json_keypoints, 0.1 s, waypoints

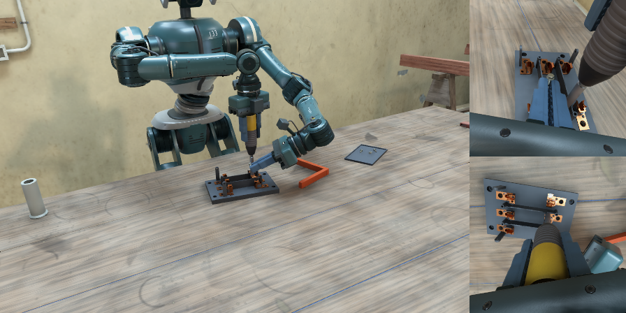R 472 13 162, 0 0 -100, -18 98 0, 35. L 508 3 78, -40 -79 -46, -89 45 0, 3. Base. Camera 1364 -434 529, -84 37 -40, 43 90 -6
{"right": {"points": [472.4, 12.6, 281.9, 476.7, -14.3, 161.9, 467.0, 39.4, 162.0]}, "left": {"points": [555.9, 98.1, 132.5, 497.4, 8.1, 77.6, 517.6, -2.1, 77.5]}, "base": [0.0, 0.0, 0.000]}

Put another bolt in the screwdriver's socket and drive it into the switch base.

{"right": {"points": [472.3, 13.1, 278.0, 475.3, -7.3, 158.1, 468.4, 32.3, 157.9]}, "left": {"points": [548.1, 81.7, 118.7, 490.9, -8.8, 63.6, 508.8, -17.8, 63.5]}, "base": [-0.5, -0.3, 0.000]}
